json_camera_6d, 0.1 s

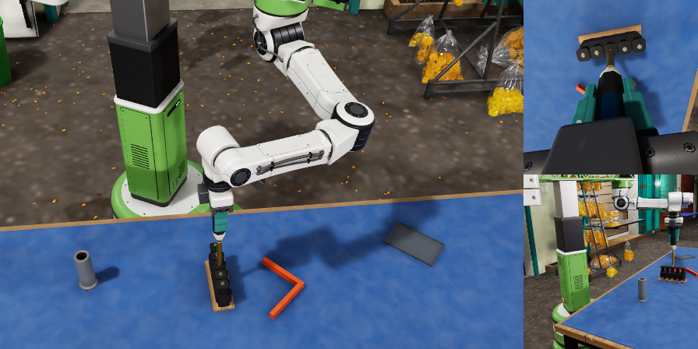R -100 108 1373, -4 73 68, -22 -67 71, 30. Base. Camera 1275, 5 -73 -68
{"arm": {"position": [-0.100, 0.108, 1.373], "rotation": [-0.974, 0.120, -0.191, -0.221, -0.673, 0.706], "gripper": 0.030}, "base": [0.000, 0.000, 0.000]}

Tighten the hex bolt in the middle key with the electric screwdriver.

{"arm": {"position": [-0.100, 0.109, 1.374], "rotation": [-0.974, 0.120, -0.191, -0.221, -0.673, 0.706], "gripper": 0.000}, "base": [0.000, 0.000, 0.000]}
